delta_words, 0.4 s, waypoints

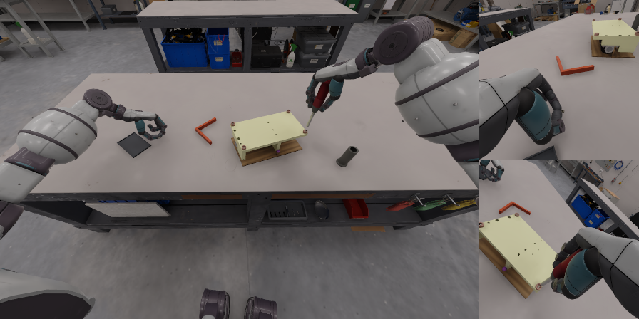R 290 360 516, 2 100 0, -59 1 81, 21, tips 19 36 153, 33 78 155, 9 77 154. L -385 561 537, 30 90 -30, -67 -2 -74, 0, tips 24 -49 133, 28 -65 135, 9 -55 82. Base. Head 8 54. Camera 599, 0 81 59, 100 0 0

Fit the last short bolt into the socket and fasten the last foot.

R up 1 close 15t502526492i498486496m500492497 L right 73 down 1 away 16 tipnear 10 ccw 24 tipright 14t500497499i500503499m500500500 B500500500 E499500
